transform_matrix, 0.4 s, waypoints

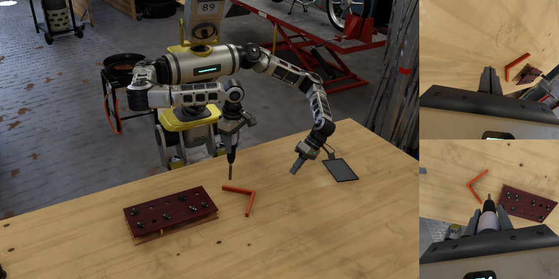R 447 -61 1031, 1 0 -100, 50 -87 0, 34. L 448 219 837, 0 -57 -82, 29 -78 55, 2. Base. Camera 1428 -605 1794, -76 36 -55, 42 91 0
right matrix: 0.868 0.497 0.011 0.447 0.497 -0.868 0.005 -0.061 0.012 0.001 -1.000 1.031; gripper: 0.034
left matrix: 0.956 0.295 0.000 0.448 0.242 -0.782 -0.575 0.219 -0.169 0.549 -0.818 0.837; gripper: 0.002
base: 0.000 0.000 0.000

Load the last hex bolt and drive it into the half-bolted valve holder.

right matrix: 0.868 0.496 0.006 0.444 0.496 -0.868 0.005 -0.061 0.008 -0.002 -1.000 1.036; gripper: 0.025
left matrix: 0.993 -0.117 0.006 0.447 -0.078 -0.699 -0.711 0.159 0.087 0.706 -0.703 0.848; gripper: 0.000
base: 0.000 0.000 0.001
